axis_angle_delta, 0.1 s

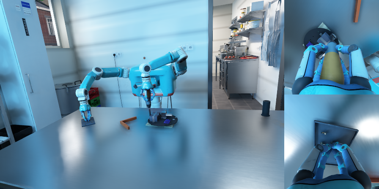R 605 -392 17, 4 6 -100, -13 99 5, 1, tips 0 -6 124, 7 0 124, 0 8 124, -9 0 125. L 541 103 165, 1 3 -100, 0 -100 -3, 27, tips 0 22 122, 20 0 122, 0 -18 122, -19 0 122. Base. Camera 1597 447 483, -91 -33 -24, -32 94 -9

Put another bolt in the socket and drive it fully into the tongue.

right position: 0.0 0.0 -0.1; rotation: 0.46 0.88 0.13 0.1; gripper: 0.0; thumb: 0.0 0.8 -0.4; index: -1.1 0.0 -0.6; middle: 0.0 -1.2 -0.7; ring: 1.2 0.0 -0.7
left position: 0.0 0.0 -0.4; rotation: 0.35 0.94 0.00 0.4; gripper: 1.2; thumb: 0.2 -3.2 -2.2; index: -4.2 0.4 -3.7; middle: 0.9 3.6 -2.9; ring: 3.4 0.5 -2.4
base: 0.0 0.0 0.0
